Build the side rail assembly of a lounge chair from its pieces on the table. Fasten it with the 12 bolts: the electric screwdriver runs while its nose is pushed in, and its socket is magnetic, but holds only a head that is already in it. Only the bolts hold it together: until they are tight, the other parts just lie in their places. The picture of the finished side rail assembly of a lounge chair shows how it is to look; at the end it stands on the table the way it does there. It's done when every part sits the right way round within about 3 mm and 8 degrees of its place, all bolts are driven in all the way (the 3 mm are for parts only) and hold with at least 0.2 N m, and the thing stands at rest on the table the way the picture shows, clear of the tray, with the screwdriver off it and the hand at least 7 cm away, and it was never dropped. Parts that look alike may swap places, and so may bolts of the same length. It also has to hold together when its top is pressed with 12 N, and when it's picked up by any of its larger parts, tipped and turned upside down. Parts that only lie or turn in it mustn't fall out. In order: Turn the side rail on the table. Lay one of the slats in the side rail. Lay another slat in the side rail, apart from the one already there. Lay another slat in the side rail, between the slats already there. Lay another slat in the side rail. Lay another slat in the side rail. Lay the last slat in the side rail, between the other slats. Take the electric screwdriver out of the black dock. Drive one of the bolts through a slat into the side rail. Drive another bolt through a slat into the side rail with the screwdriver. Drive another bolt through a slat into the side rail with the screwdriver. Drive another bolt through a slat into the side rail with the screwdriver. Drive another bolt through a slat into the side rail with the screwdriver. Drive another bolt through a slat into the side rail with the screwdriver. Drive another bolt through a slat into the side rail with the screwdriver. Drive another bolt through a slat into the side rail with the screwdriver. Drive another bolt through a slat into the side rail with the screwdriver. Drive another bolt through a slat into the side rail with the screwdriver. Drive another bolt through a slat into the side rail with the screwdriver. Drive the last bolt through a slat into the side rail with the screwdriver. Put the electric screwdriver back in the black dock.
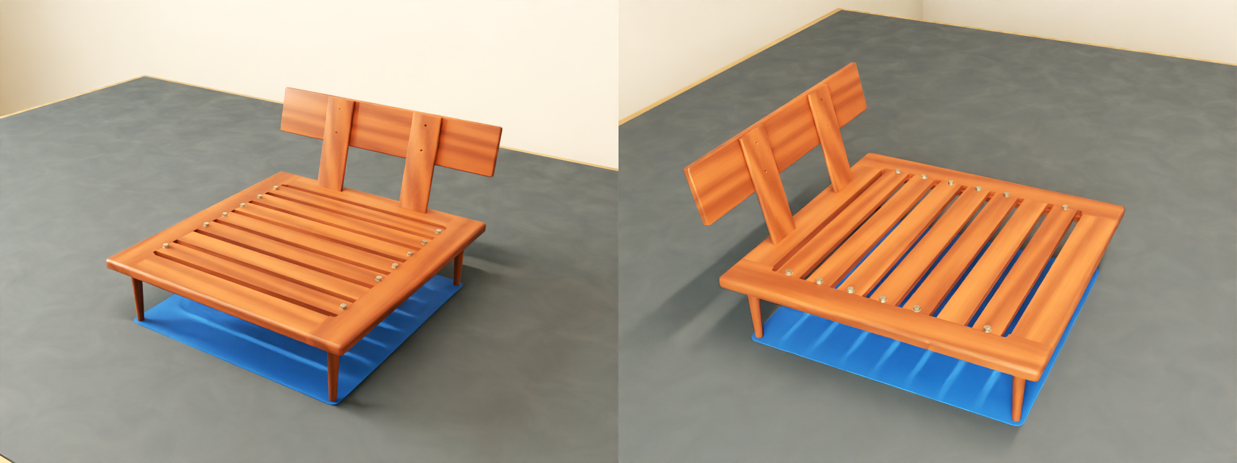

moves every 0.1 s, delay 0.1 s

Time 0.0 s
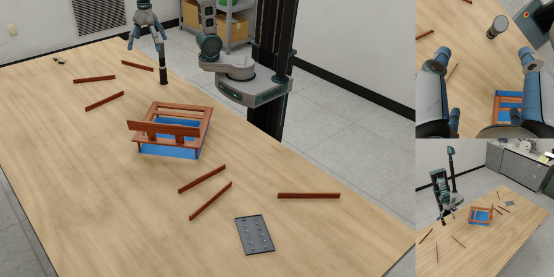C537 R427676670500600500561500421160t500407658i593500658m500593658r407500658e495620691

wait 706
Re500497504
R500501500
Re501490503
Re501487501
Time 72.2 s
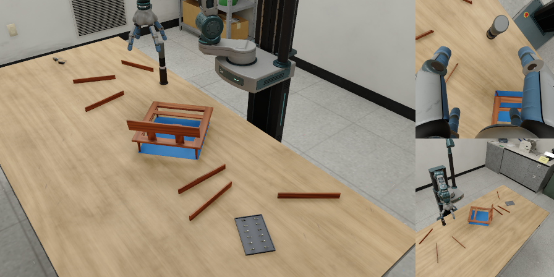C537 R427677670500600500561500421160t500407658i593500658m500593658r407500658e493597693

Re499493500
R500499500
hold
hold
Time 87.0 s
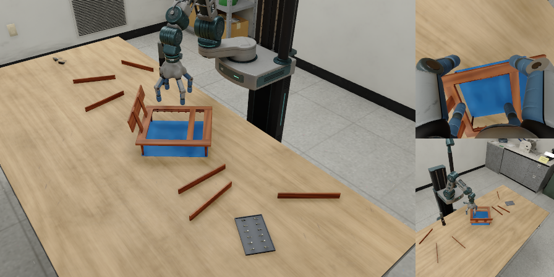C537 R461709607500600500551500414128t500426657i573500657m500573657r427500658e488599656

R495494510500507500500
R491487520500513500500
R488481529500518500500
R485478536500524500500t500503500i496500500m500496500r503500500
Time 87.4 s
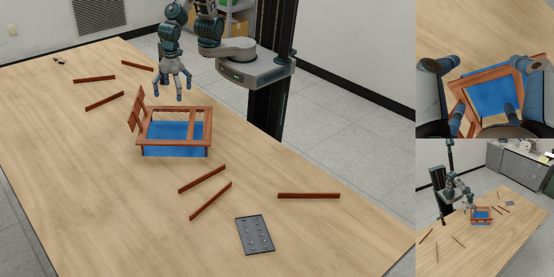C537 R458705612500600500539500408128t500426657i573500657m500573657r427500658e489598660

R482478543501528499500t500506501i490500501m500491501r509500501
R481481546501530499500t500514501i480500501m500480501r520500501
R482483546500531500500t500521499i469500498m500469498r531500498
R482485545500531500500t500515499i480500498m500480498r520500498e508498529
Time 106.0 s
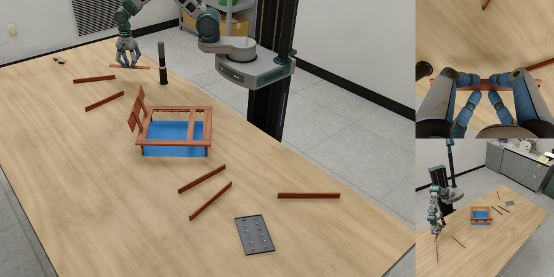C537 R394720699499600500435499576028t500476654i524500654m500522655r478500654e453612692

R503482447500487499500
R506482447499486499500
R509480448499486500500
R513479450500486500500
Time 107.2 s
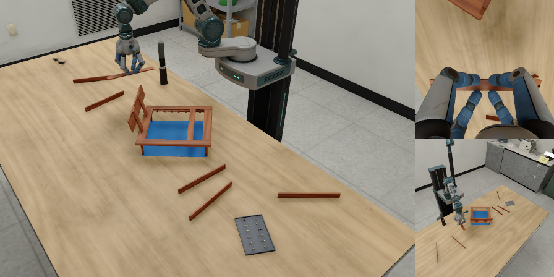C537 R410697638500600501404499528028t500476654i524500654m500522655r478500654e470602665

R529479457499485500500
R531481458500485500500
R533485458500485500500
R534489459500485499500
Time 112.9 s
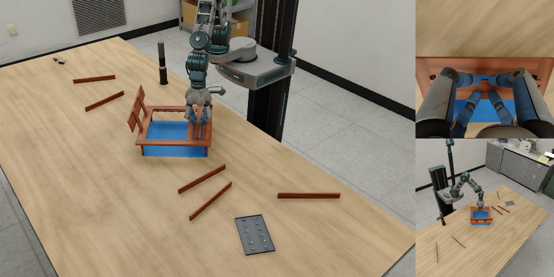C537 R487722575500600497428498431028t500476654i524500654m500522655r478500654e499605625

R501503500
hold
R500501501
R500501502
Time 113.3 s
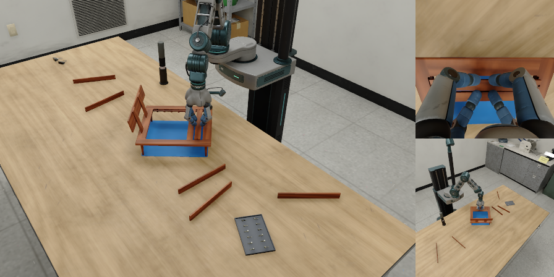C537 R487723575499600497428497431027t500476654i524500654m500522655r478500654e499605625

hold
hold
R500501501501500500500
R500501500502500500500
hold
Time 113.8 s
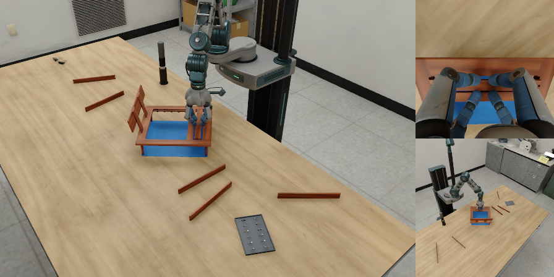C537 R487723576500600497428498431027t500476654i524500654m500522655r478500654e499605625

hold
hold
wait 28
R500502500501500500500
hold
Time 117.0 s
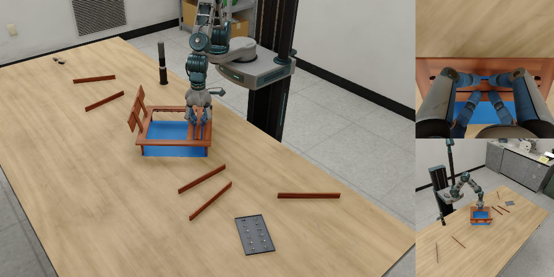C537 R487723576500600498428499431027t500476654i524500654m500522655r478500654e499605624

R501502500t500502500m500495497
Rt500499501i497500499m500499499r501500500
Rt500495502i504500501m500505501r494500502
R500500500t500492503i508500503m500509503r490500503
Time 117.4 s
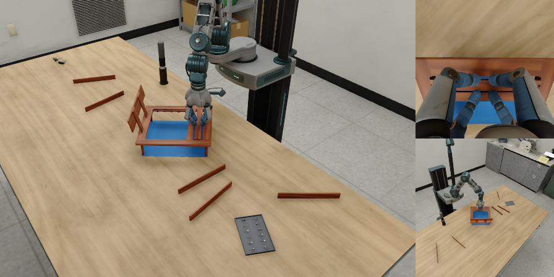C537 R487723576500600499428499431028t500476654i523500654m500523654r478500654e499605624

R500498500t500488503i512500503m500512503r487500503
R500494501t500488503i509500502r488500503
R500492501t500491502i505500501m500505501
Rt500498501r498500501
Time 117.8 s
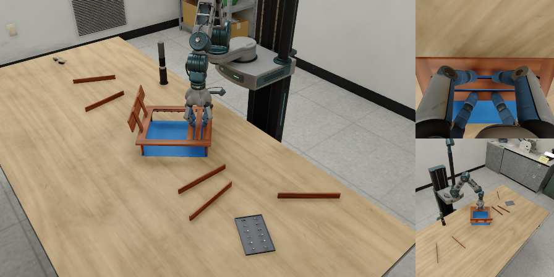C537 R487722576500600499428499431048t500466657i533500657m500533657r467500657e499605625

R500498500t500502500r501500500
hold
hold
hold
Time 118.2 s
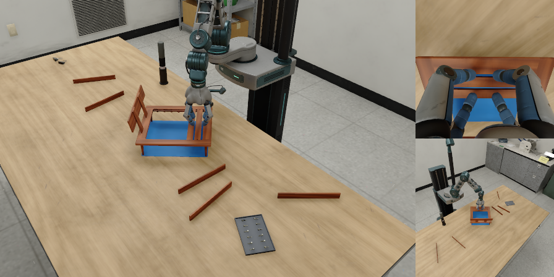C537 R487721576500600499428499431051t500465658i535500657m500534657r465500658e500604626

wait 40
R500499500
R501493499500501500500
R502485497500503500500t500495500i506500500m500506500r495500500
R506477489500508500500t500492500i509500500m500509500r492500500
R511471481500514500500t500496500i505500500m500505500r495500500
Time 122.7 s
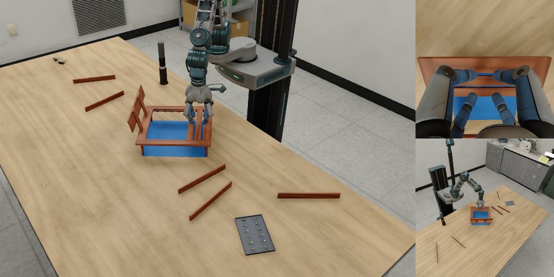C537 R488718575500600499427499432052t500464658i536500657m500535657r464500658e500603627

R516466476501520500500t500487500i514500500m500514500r486500500
R519463475501523500500t500495500i505500500m500505500r495500500e512498498
R521460477500524500500t500485500i515500500m500515500r485500500
R522458480500524499500t500478500i523500500m500523500r477500500
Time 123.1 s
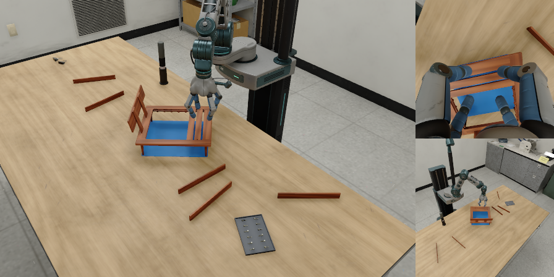C537 R495702565499600500409499458076t500452658i548500658m500547658r453500658e507601627

R523457483500523499500t500477500i523500500m500524500r476500500
R522458486501522500500
R521461492501520500500
R520466497500517500500t500499499
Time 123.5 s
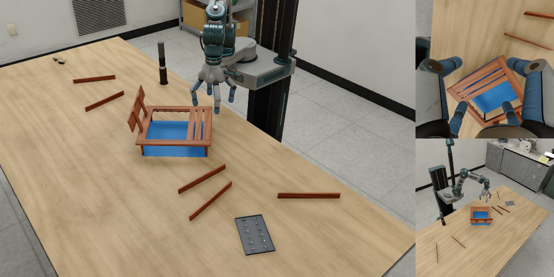C537 R503686559500600500401500486121t500429658i569500658m500569658r431500658e511600628

R517472499500514500500
R514477500501511500500
R510484500501508500500
R507489501500505500500
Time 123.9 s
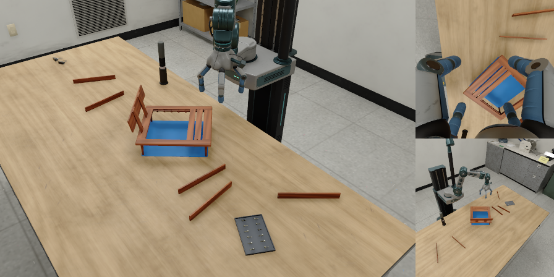C537 R510674558500600500400500507125t500428657i571500658m500572658r428500658e516598629

R503494501
hold
hold
hold
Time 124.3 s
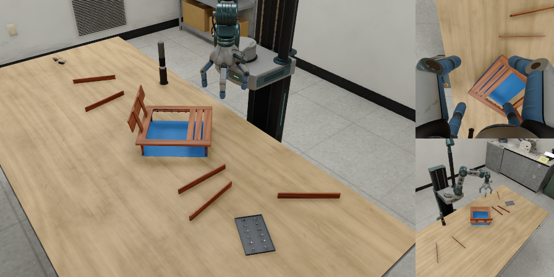C537 R512671558499600500401499512125t500428657i571500658m500572658r428500658e517598630

hold
hold
R498500501500501500500 B499500496
R495500502 B496500489
R490500503500502500500 B494500481
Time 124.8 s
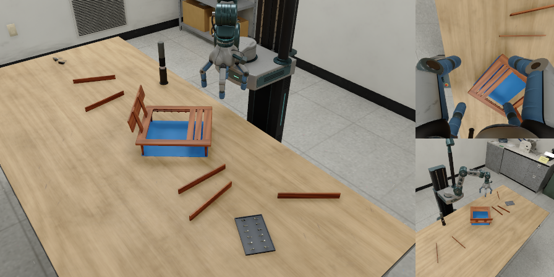C537 R511671559499600500401499513125t500428657i571500658m500572658r428500658e517598630

R486500505500503500500 B492500474
R484500506500504500500 B489500468
R485500506500503500500 B487500462
R487499507500503500500 B485501456
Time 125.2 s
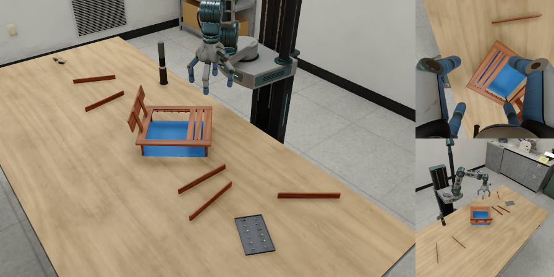C537 R496671569499600500404499527125t500428657i571500658m500572658r428500658e512598639

R487500506500503500500 B483501450
R487500507500503500500 B481501445
R490500507500502500500 B480501441
R491500507500502500500 B478501436
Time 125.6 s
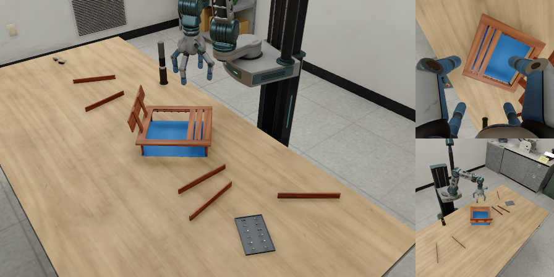C537 R480671585500600501410500544125t500428657i571500658m500572658r428500658e509597648

R491499507500502500500 B477502432
R491499508500502500500 B476502427
R492500508500502500500 B474502425
R495500506500502500500 B473502423
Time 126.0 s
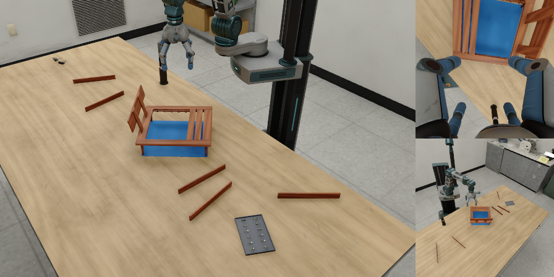C537 R463671612500600501424500564125t500428657i571500658m500572658r428500658e508597665

R497499505 B473502420
R496500505500502500500 B472502418
R497500505 B472502418
R499499504 B472502417
